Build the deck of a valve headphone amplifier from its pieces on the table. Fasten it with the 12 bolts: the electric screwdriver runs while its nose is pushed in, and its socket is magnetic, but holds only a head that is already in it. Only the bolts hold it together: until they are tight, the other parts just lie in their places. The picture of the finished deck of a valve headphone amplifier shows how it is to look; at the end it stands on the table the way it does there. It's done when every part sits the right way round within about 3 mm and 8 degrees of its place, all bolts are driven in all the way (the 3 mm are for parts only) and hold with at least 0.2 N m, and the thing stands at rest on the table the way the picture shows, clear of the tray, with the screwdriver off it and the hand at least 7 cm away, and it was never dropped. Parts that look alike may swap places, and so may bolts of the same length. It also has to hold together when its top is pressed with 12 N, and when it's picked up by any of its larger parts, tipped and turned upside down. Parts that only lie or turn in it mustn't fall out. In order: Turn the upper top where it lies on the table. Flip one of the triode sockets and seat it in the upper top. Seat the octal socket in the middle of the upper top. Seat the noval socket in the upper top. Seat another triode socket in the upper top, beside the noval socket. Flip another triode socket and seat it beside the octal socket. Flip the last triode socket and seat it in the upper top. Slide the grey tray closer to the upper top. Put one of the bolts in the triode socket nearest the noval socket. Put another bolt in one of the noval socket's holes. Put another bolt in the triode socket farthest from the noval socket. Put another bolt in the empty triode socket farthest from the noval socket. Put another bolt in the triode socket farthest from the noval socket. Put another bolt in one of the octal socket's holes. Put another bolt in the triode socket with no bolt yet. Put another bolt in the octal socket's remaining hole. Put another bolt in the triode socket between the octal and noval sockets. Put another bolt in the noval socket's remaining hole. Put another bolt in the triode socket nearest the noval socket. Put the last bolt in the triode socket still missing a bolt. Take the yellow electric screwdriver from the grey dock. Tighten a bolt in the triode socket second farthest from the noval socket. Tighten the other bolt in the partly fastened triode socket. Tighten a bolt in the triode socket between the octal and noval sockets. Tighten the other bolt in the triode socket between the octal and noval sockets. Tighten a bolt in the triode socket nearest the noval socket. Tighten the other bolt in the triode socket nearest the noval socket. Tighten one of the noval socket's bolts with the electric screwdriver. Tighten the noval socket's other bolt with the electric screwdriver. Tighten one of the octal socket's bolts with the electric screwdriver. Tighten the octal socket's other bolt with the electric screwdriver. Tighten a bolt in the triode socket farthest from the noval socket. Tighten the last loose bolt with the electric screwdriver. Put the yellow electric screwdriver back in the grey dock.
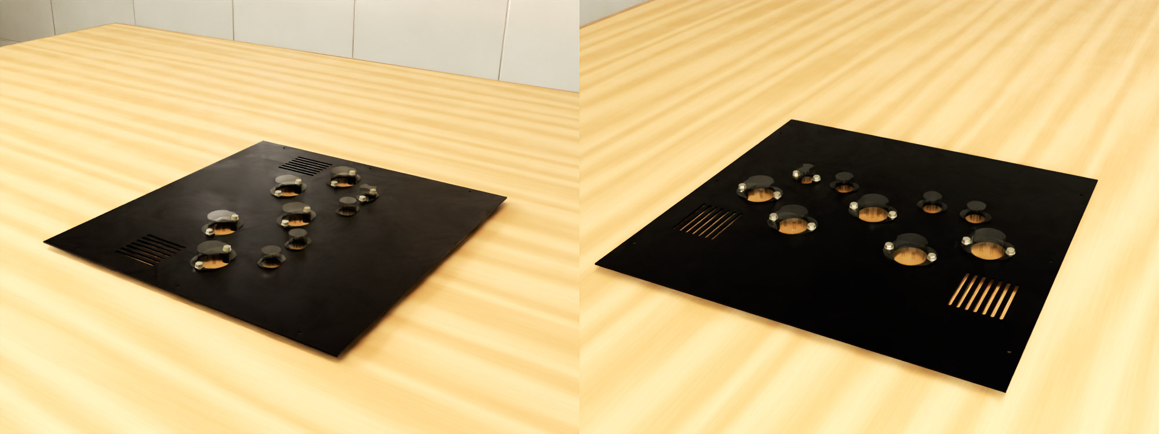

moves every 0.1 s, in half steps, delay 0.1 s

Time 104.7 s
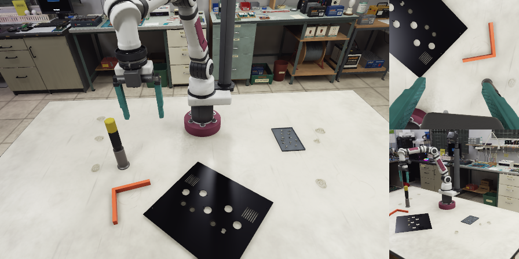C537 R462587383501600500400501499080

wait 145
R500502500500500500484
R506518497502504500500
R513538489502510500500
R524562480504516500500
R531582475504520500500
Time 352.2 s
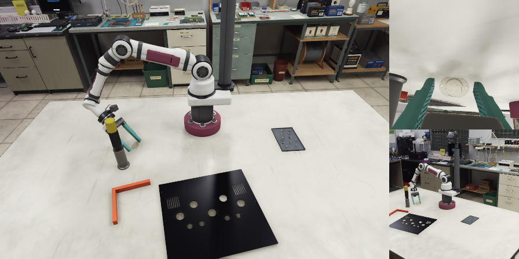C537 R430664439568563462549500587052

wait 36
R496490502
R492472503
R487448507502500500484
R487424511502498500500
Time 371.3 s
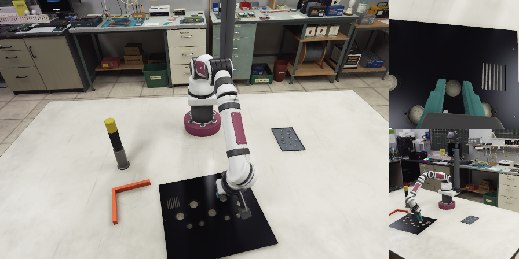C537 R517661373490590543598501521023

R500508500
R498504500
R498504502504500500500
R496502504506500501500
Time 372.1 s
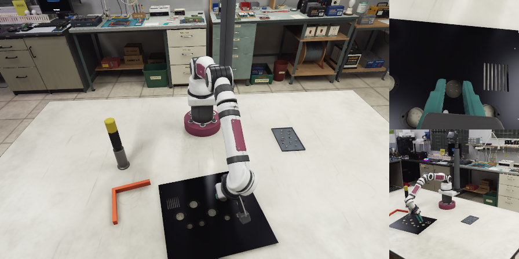C537 R516663373490587548598500521023

R504502502504500500500
R502502502504500500500
R502504500510500501500
R500504498514500503500
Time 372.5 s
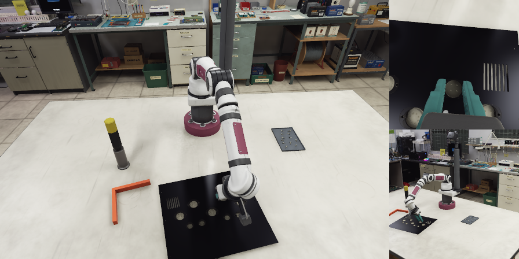C537 R517663373489586550598501521023

hold
hold
hold
hold
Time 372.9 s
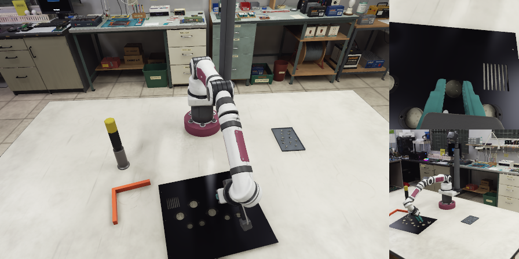C537 R517663373488582555598501521023

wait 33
R502502500500500500514
R500502500500500500510
hold
hold
R502500500
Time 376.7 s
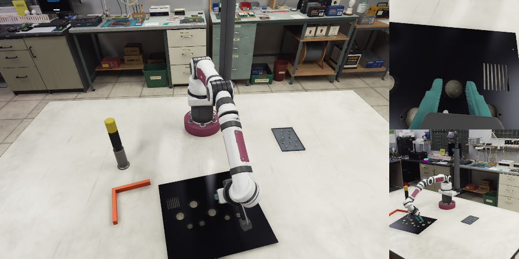C537 R517663373488582555598501521033

hold
hold
hold
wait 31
R500490498
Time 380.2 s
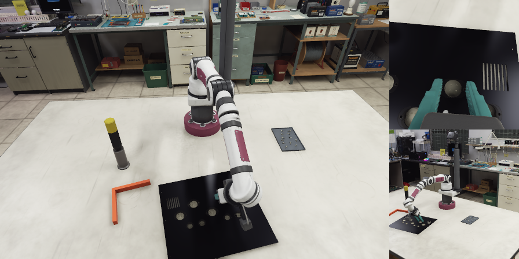C537 R517663373488583555598501521033

R501472494500500500476
R514456499502492500500
R537448514504482500500
R559456534506470501500
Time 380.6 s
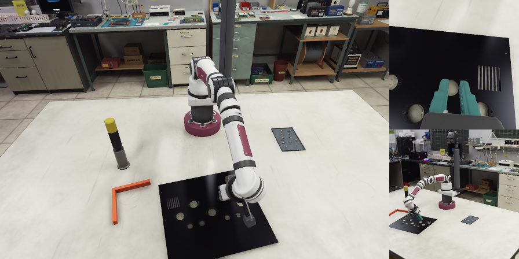C537 R519657373485582555597501525009

R573472551506460501500
R580486562506454499500
R582492564504452498500
R584494564502452496500
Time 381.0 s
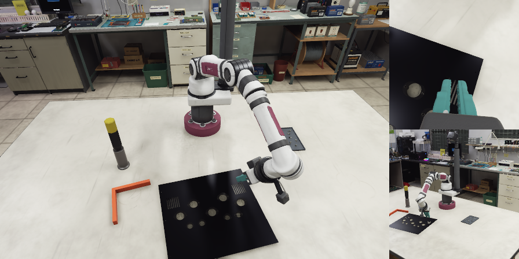C537 R534652383470581551586499551009

R584496564500452496500
R584500566499452494500
R586502566497452492500
R586502568497452490500
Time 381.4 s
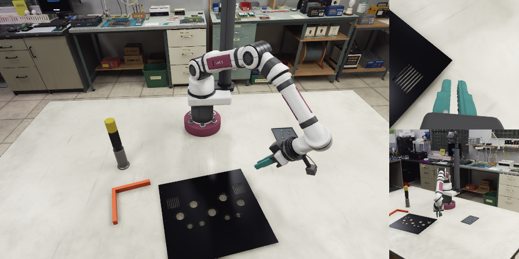C537 R551651397457582537563498577009

R586506568495454487500
R586508568495454485500
R586508564495456485500
R586510564496458484500
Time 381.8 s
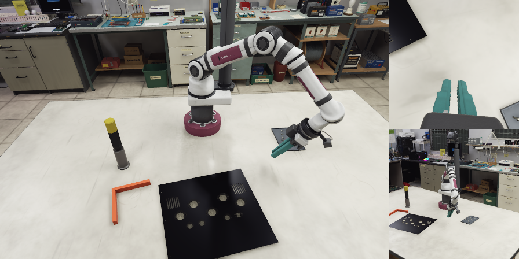C537 R568652411454587519534498594009

R586512566496458482500
R582518564496460482500
R579522560496466482500
R560528546497474486500
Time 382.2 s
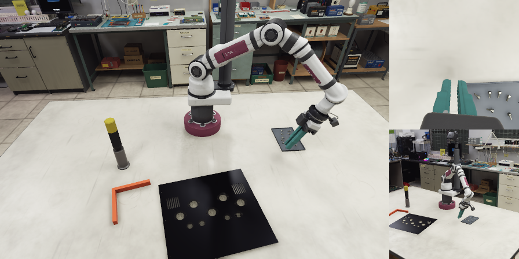C537 R584655424460592503505500600009

R536534527499484490500
R515530511
R506516505
R502504500500500496500
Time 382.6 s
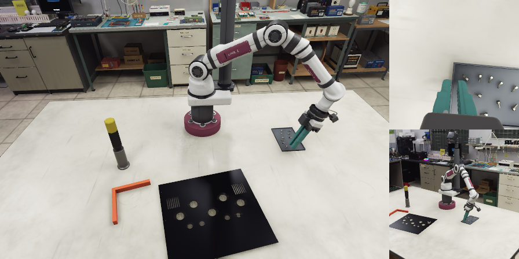C537 R591661429465594498495501600009

hold
hold
hold
hold
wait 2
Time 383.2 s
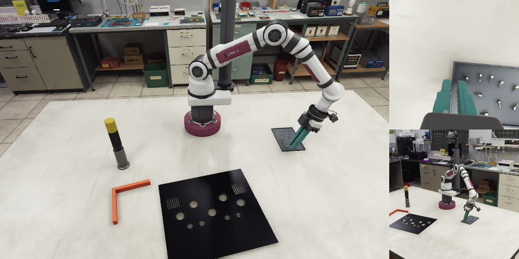C537 R591661429466594498495501600009

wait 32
R502500498
R506500497
R506506497
R502512498
R500516500
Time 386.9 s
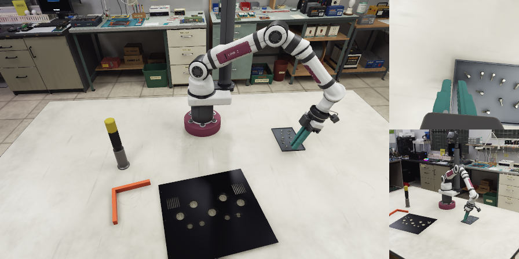C537 R592661428466594498495501600009

R500516500
R500514500
R500510500
hold
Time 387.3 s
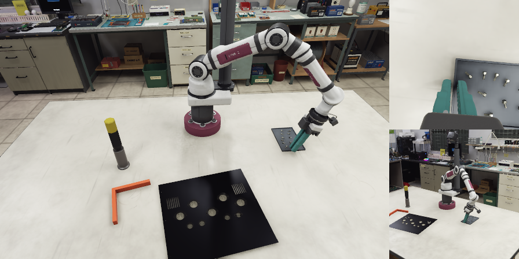C537 R592664428466594498495501600009

hold
R500500498500500500491
hold
R500500500
hold
